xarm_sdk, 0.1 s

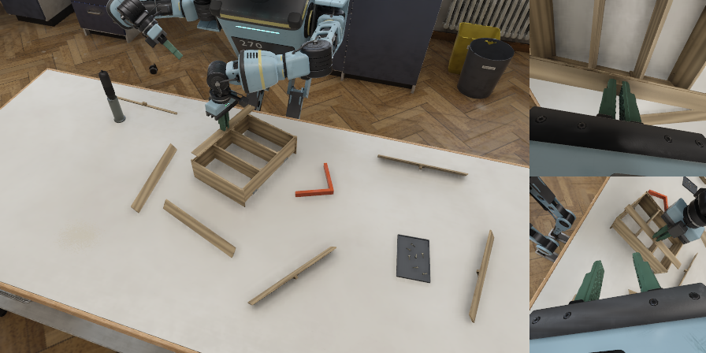R 393 -218 301, 0 71 -71, 71 50 50, 44. L 534 5 150, 0 0 -100, 95 -30 0, 7. Base. Camera 1495 512 1107, -62 -23 -75, -33 94 -2
right.set_servo_cartesian([392.9, -218.1, 301.5, 144.8, -30.2, 144.7])
right.set_gripper_position(338)
left.set_servo_cartesian([534.3, 4.9, 149.6, -179.9, 0.1, 72.5])
left.set_gripper_position(52)
base.move(0.0, 0.0, 0.0)

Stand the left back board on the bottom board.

right.set_servo_cartesian([392.8, -217.9, 301.3, 144.8, -30.2, 144.7])
left.set_servo_cartesian([533.6, 4.1, 143.6, -179.9, 0.1, 72.5])
left.set_gripper_position(1)
base.move(0.0, 0.1, 0.0)
